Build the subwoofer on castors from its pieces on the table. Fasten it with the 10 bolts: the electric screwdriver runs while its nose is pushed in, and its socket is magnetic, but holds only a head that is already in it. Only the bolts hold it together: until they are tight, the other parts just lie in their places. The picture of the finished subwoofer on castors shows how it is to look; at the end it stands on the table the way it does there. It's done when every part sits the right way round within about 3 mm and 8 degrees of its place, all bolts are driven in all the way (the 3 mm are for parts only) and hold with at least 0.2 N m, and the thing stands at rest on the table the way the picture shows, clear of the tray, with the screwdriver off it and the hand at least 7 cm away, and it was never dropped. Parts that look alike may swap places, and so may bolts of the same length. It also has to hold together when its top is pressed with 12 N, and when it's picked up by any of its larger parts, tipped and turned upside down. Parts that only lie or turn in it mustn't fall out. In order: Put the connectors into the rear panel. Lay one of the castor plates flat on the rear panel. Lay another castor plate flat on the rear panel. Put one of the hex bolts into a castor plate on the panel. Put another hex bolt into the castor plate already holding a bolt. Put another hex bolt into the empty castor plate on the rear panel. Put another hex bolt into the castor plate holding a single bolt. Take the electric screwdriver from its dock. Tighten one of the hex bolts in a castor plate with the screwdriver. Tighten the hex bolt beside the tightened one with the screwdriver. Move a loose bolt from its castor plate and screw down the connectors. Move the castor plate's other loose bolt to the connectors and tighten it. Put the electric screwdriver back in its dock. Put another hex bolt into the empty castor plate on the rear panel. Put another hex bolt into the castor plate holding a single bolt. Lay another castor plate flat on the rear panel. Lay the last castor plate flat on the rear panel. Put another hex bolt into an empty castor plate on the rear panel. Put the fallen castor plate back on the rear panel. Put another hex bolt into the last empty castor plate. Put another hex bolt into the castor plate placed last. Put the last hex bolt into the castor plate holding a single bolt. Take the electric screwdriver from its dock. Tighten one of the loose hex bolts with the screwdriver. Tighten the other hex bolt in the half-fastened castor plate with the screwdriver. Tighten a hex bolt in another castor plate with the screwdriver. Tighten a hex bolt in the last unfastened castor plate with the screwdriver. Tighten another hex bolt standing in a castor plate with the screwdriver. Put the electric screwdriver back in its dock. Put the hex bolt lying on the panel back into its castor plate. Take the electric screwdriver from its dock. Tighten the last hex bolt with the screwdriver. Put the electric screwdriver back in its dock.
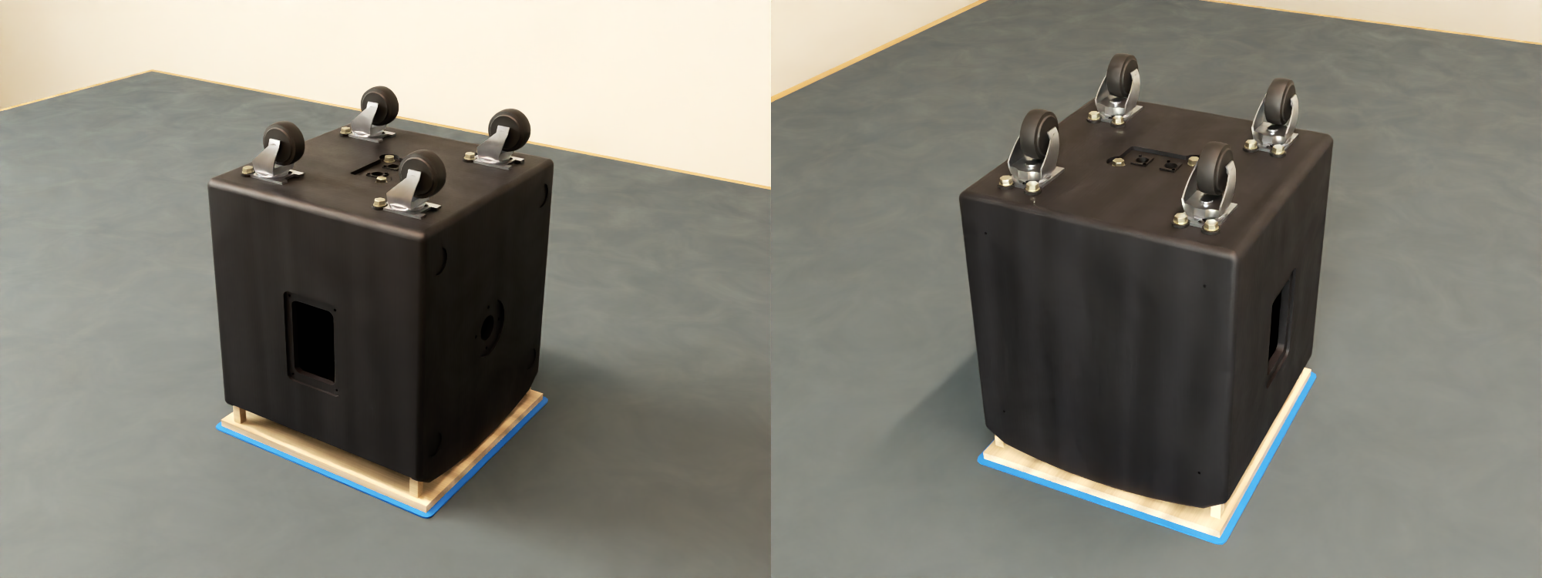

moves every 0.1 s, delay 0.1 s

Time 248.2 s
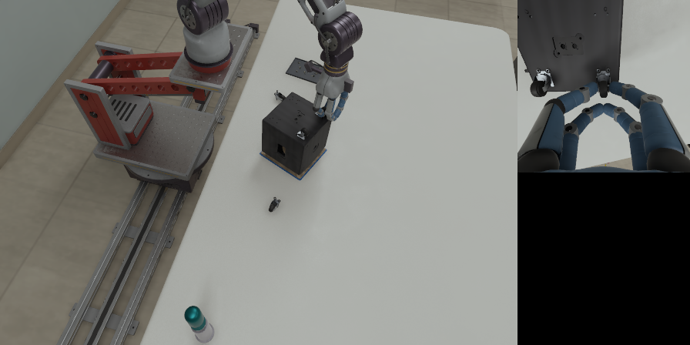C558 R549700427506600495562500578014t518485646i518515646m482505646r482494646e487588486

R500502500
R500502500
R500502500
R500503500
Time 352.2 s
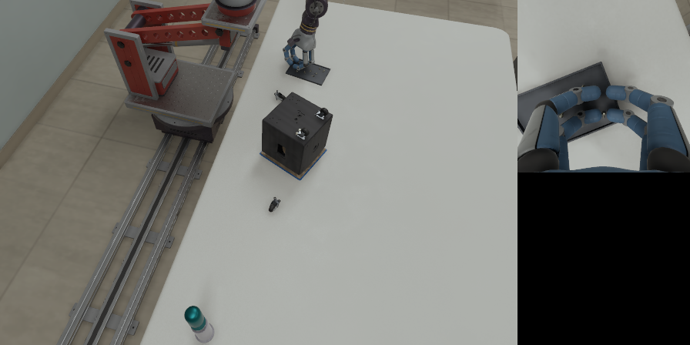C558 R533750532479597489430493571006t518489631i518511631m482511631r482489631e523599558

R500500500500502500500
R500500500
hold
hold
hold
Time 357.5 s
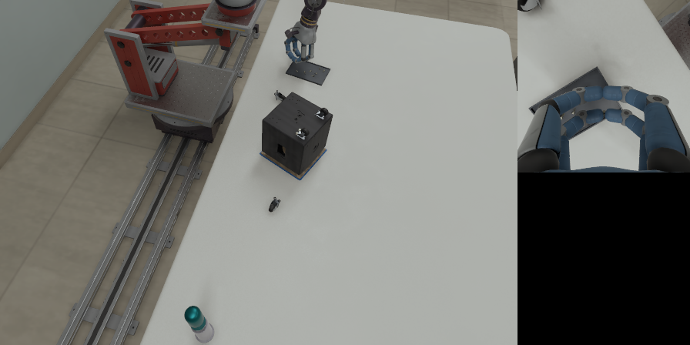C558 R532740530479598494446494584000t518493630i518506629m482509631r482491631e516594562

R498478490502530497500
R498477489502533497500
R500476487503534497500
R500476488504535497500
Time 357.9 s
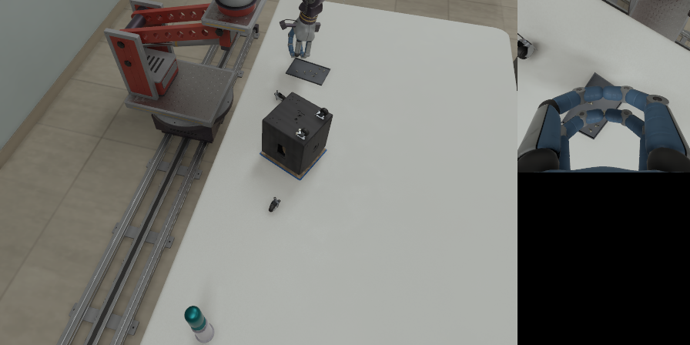C558 R531730526483598506488492599000t518493630i518506629m482509631r482491631e508590562

R500477488504535498500
R500475487505534498500
R501474486505534497500
R502474486505534496500
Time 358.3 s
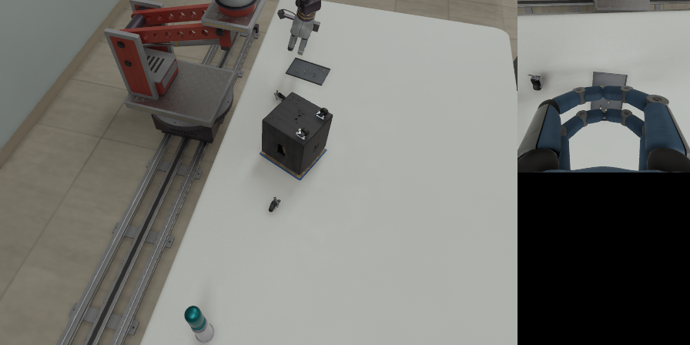C558 R532720521493598518536486592000t518493630i518506629m482509631r482492631e502588562

R503476485506534496500
R505479483507534496500
R506483480507533496500
R506486477507533496500
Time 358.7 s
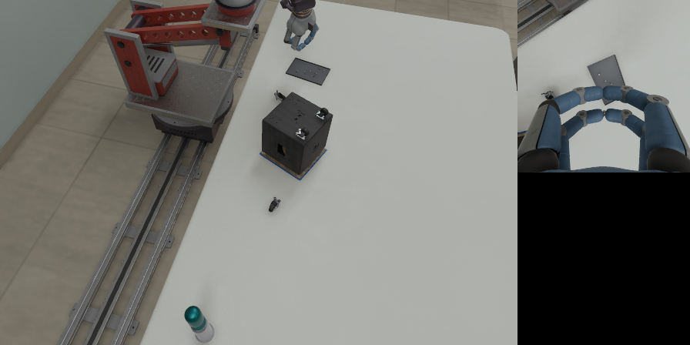C558 R534710515510596526574476562000t518493630i518506629m482509631r482492631e496587561

R506489475508532496500
R506492474508530495500
R505493473507529495500
R504492473508530494500
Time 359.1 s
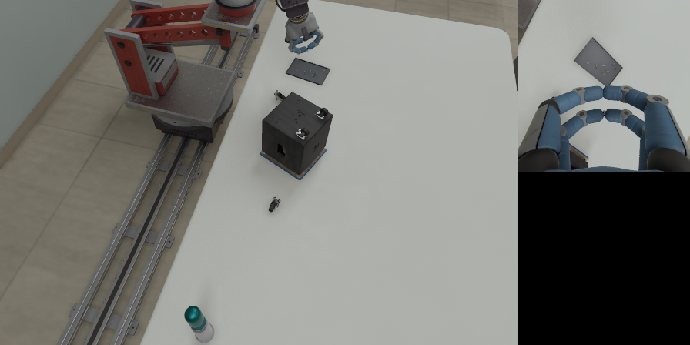C558 R537705505528592528592466520000t518493630i518506629m482509631r482492631e493588556

R504491472509531493500
R504491471509531493500
R505491470510531492500
R505490468510530491500
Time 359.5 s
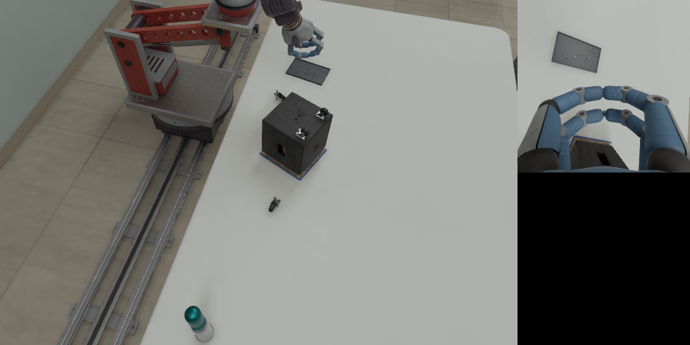C558 R540702493547585523587458475000t518493630i518506629m482509631r482492631e489590551

R504490466510530491500
R503491465510530490500
R503492465510529489500
R503492464510529488500
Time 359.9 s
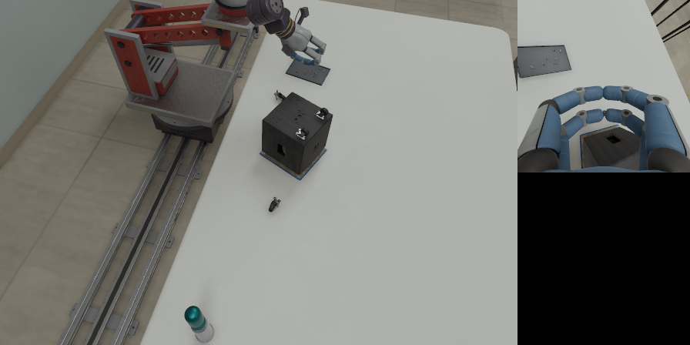C558 R542697478566575510561455435000t518493630i518506629m482509631r482492631e486593546

R503493464510528488500
R502494465510528487500
R501496465510528486500
R500499465510528485500
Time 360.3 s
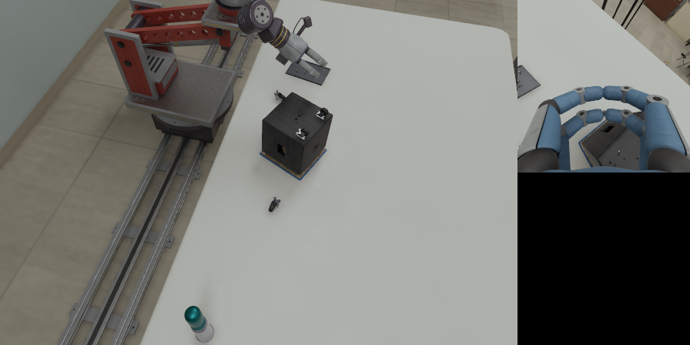C558 R544694463578562491521460411000t518493630i518506629m482509631r482492631e483596541

R500501465509526485500
R499504467508525485500
R498505469508524484500
R498506469508524483500
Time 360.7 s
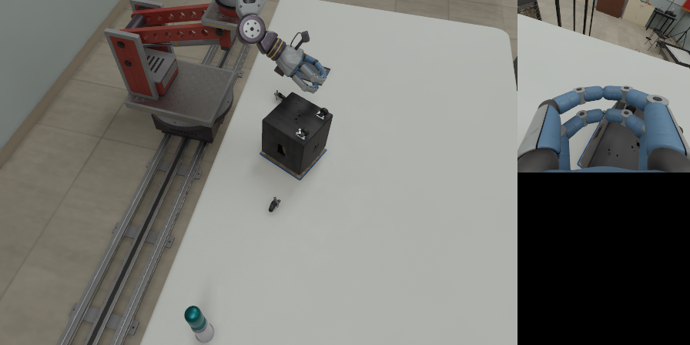C558 R544694447582547469479473406000t518493630i518506629m482509631r482492631e483599536

R498507469507524482500
R497507471506522483500
R497506476505519486500
R498504483503513490500
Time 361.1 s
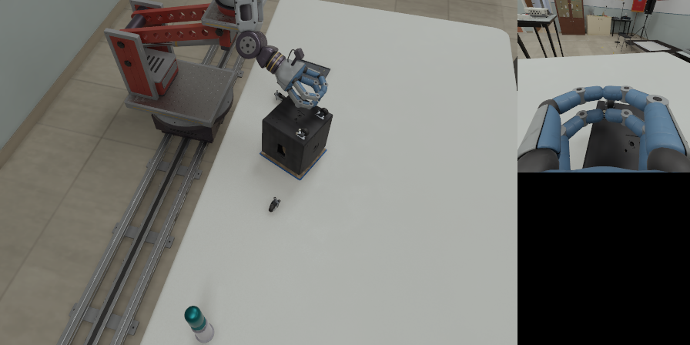C558 R543696434578532447446493416000t518493630i518506629m482509631r482492631e484605530

R500502491502508494500
R500501496
R500500499500501499500
hold
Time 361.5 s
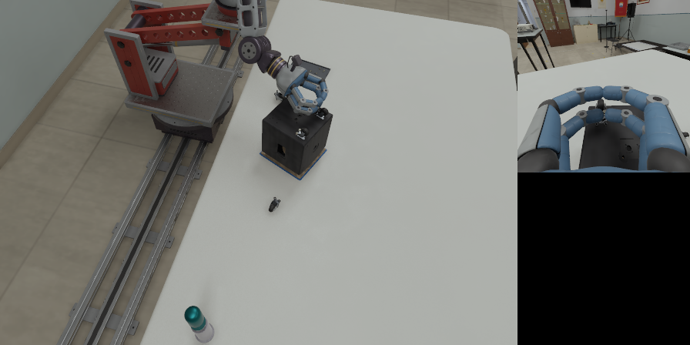C558 R543697430575528440438500422000t518493630i518506629m482509631r482492631e485607528

hold
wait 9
R500501500t500501499i500498499m500496498r500504498
R500504501
R499507501i500499499r500503498
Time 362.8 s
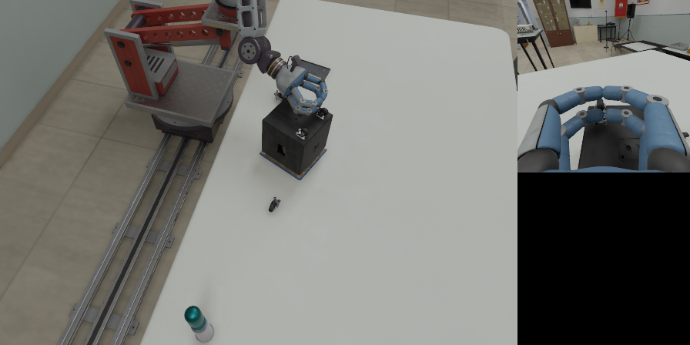C558 R542697430575527440438500422000t518493630i518506629m482509631r482492631e485607528

R499508500t500501500i500499500m500497499
R499508500t500500501r500503499
R500506500t500500501i500499500
R500504500t500500499
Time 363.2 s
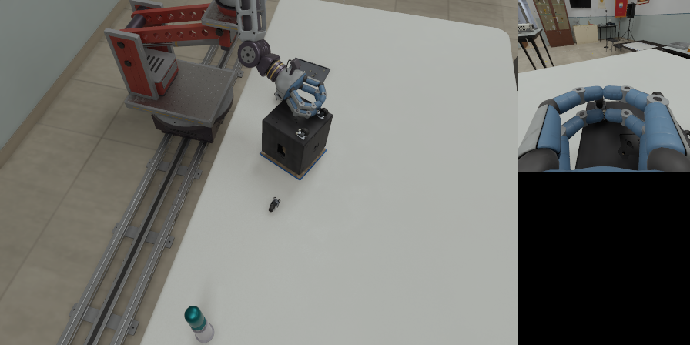C558 R542700430575527440438500422000t518493630i518507630m482509631r482492631e486609526

Rt500500499i500499499
hold
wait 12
R499502500
R500503500m500498498
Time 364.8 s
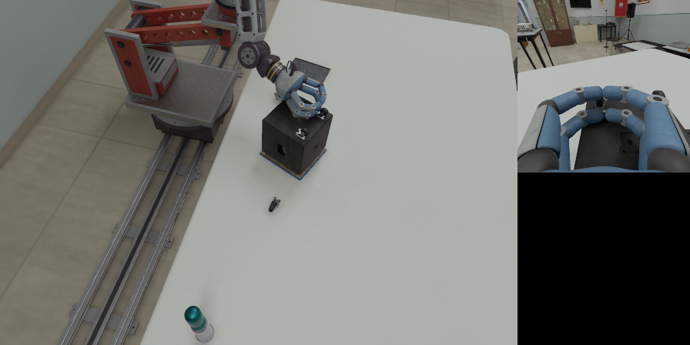C558 R542701430575527440438500422000t518492630i518506630m482509631r482492631e486609526

hold
R501501499
Rm500497499
hold
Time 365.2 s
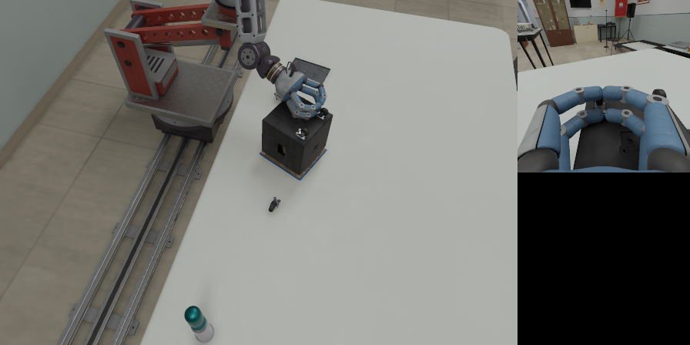C558 R542702430575527440438500422000t518492630i518506629m482509631r482492631e486610525

Rr500502499
hold
hold
hold
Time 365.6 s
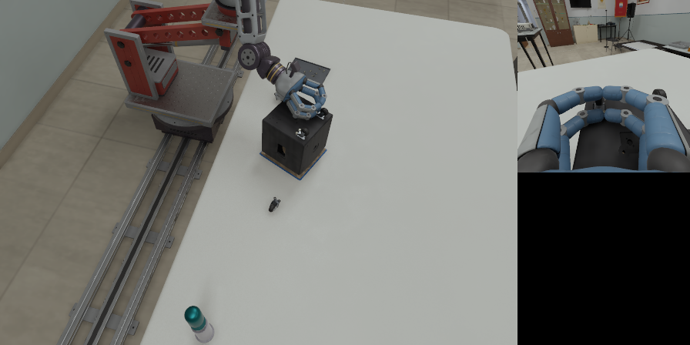C558 R542702430575527440438500422000t518492630i518506629m482508631r482492631e486610525

hold
hold
hold
hold
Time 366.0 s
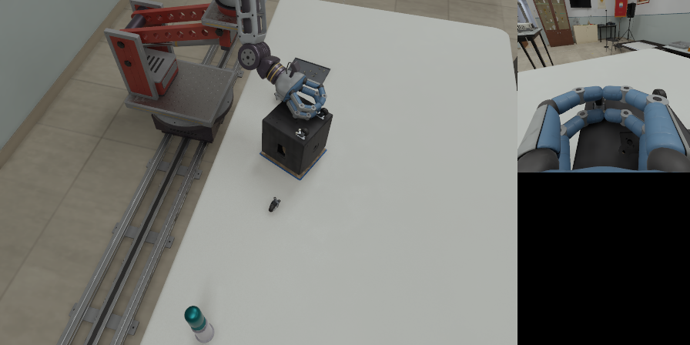C558 R542702430575527440438500422000t518492630i518506629m482508631r482492631e486610525

hold
hold
hold
hold
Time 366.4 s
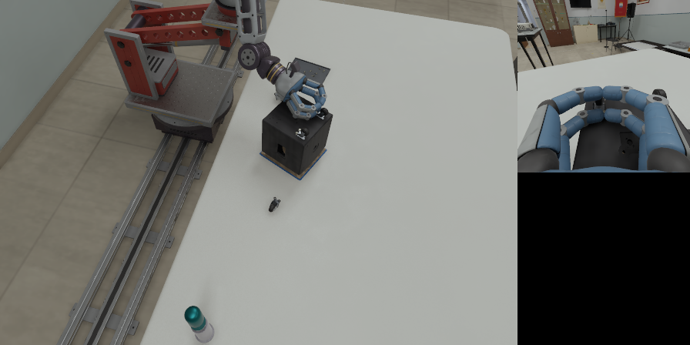C558 R542702430575527440438500422000t518492630i518506629m482508631r482492631e486610525

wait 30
R500501500
hold
hold
Rt500501500
hold
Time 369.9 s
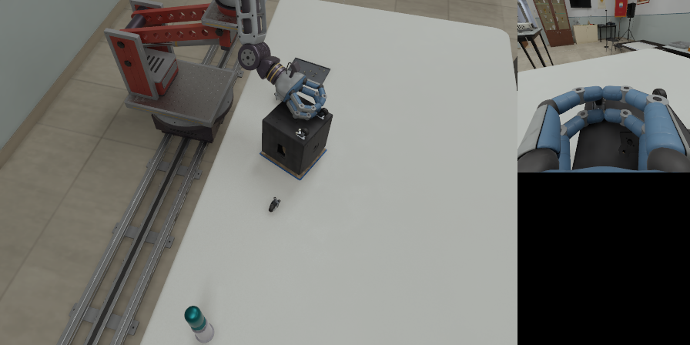C558 R542702430575527440438500422000t518492630i518506629m482508631r482493630e486610525

hold
hold
hold
hold
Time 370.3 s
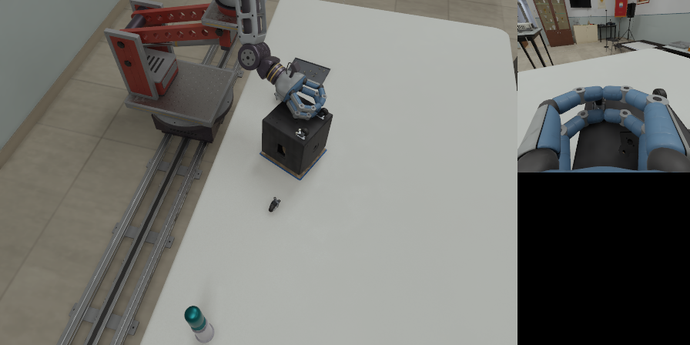C558 R542702430575527440438500422000t518493630i518506629m482507630r482493630e486610525

hold
hold
hold
hold
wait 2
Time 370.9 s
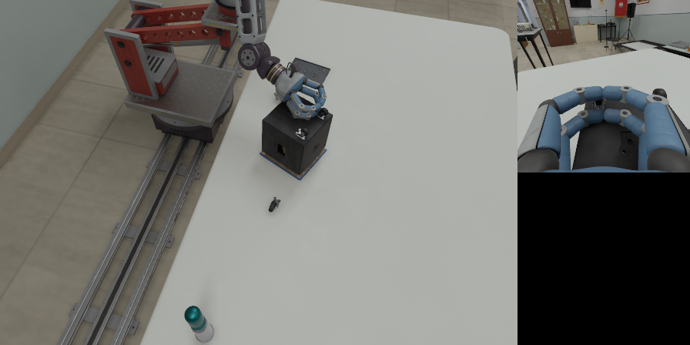C558 R542702430575527440438500422000t518493630i518506629m482507630r482493630e486610525

hold
hold
hold
hold
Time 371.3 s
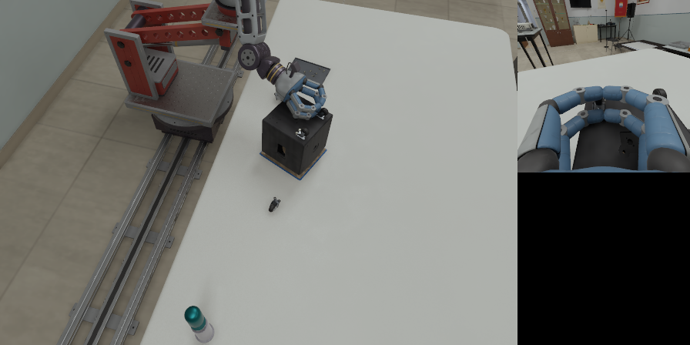C558 R542702430575527440438500422000t518493630i518506629m482507630r482493630e486610525

hold
hold
hold
hold
hold
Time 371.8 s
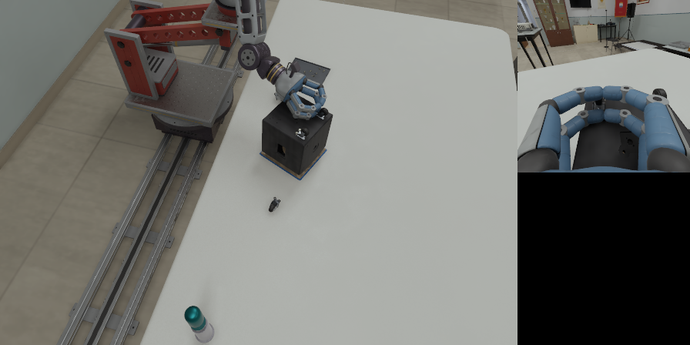C558 R542702430575527440438500422000t518493630i518506629m482507630r482493630e486610525

hold
hold
hold
hold
hold
